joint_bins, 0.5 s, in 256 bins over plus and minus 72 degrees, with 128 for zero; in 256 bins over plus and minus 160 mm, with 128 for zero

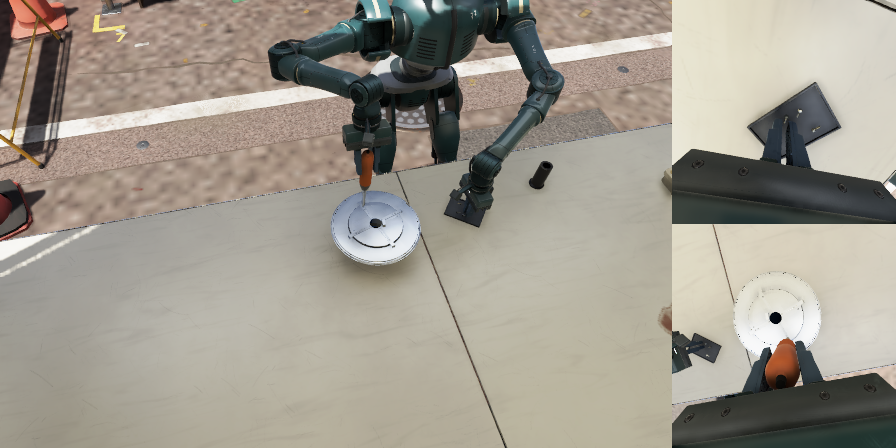R joints 105 63 -88 97 -90 92 -146, 505 -347 1037, 26 -1 -97, 0 -100 1, 32. L joints 81 0 -101 56 -91 76 -30, 533 -19 787, 0 0 -100, -100 -6 0, 7. Torso joints 345. Base. Camera 1240 -597 1914, -55 13 -83, 22 97 0

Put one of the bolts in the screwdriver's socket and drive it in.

127 128 128 129 128 127 128 1 128 128 128 128 128 128 128 20 128 128 128 128
